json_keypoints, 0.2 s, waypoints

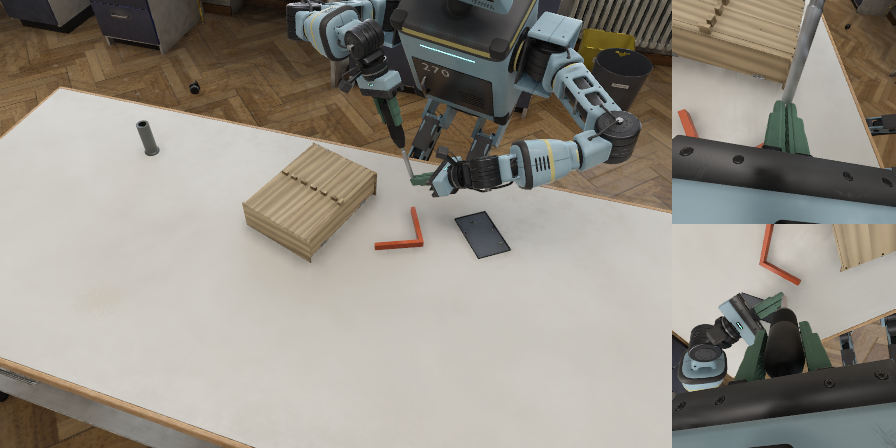R 512 15 299, 1 42 -91, -27 -87 -41, 36. L 513 103 135, 0 -83 -56, -100 0 0, 1. Base. Camera 1453 501 1107, -54 -38 -75, -56 83 -2
{"right": {"points": [510.7, -35.5, 408.0, 520.1, 39.2, 310.4, 504.9, -9.5, 287.7]}, "left": {"points": [513.2, 202.2, 202.3, 502.3, 103.0, 134.8, 523.4, 103.0, 134.8]}, "base": [0.0, 0.0, 0.000]}

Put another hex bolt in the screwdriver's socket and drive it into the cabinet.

{"right": {"points": [510.7, -35.9, 409.4, 514.7, 23.2, 304.6, 509.3, 5.8, 296.5]}, "left": {"points": [513.0, 202.4, 202.1, 502.7, 103.3, 134.5, 522.7, 103.2, 134.5]}, "base": [-0.1, 0.1, 0.000]}
